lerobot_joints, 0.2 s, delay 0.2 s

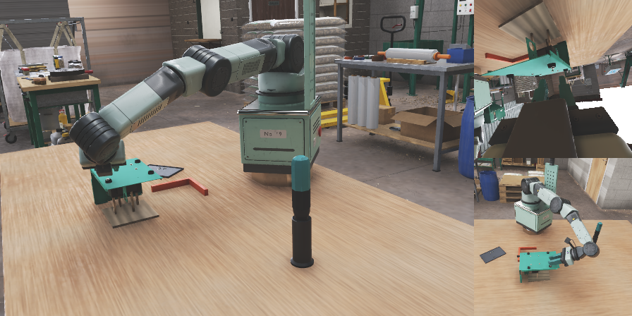R joints -75 86 -22 29 -24 103 -52, 333 444 164, 43 -74 -52, 87 50 1, 26. Camera -294 1335 479, 30 -91 -29, -95 -30 -5
{"j1.pos": -74.7, "j2.pos": 85.8, "j3.pos": -21.7, "j4.pos": 28.6, "j5.pos": -23.7, "j6.pos": 103.4, "j7.pos": -52.1, "grip.pos": 27}

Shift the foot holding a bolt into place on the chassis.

{"j1.pos": -70.5, "j2.pos": 79.2, "j3.pos": -16.5, "j4.pos": 35.2, "j5.pos": -15.3, "j6.pos": 97.4, "j7.pos": -45.2, "grip.pos": 27}
